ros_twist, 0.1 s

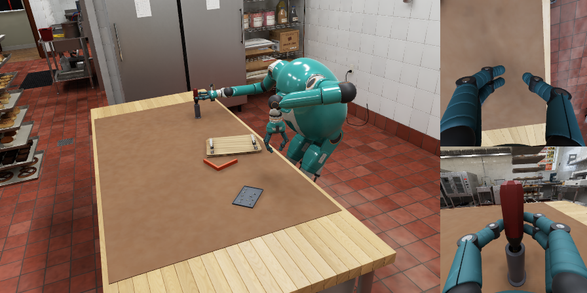R 545 -515 910, 100 -6 0, -6 -100 0, 25, tips 0 -21 145, 12 21 146, -12 21 146. L 411 399 893, 0 0 -100, -96 27 0, 29, tips 0 24 145, 12 -22 146, -12 -23 146. Base. Camera 1116 1726 1669, -27 -85 -45, -94 34 -7

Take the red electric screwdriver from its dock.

right_twist: {linear: {x: 0.001, y: -0.003, z: 0.123}, angular: {x: 0.00, y: 0.00, z: 0.00}}
right_gripper: {position: 0.010}
right_thumb: {thumb_x: 0.000, thumb_y: 0.000, thumb_z: 0.000}
right_index: {index_x: 0.000, index_y: 0.000, index_z: 0.000}
right_middle: {middle_x: 0.000, middle_y: 0.000, middle_z: 0.000}
left_twist: {linear: {x: 0.000, y: 0.000, z: 0.000}, angular: {x: 0.00, y: 0.00, z: 0.00}}
left_gripper: {position: 0.029}
left_thumb: {thumb_x: 0.000, thumb_y: 0.000, thumb_z: 0.000}
left_index: {index_x: 0.000, index_y: 0.000, index_z: 0.000}
left_middle: {middle_x: 0.000, middle_y: 0.000, middle_z: 0.000}
cmd_vel: {linear: {x: 0.000, y: 0.000}, angular: {z: 0.00}}
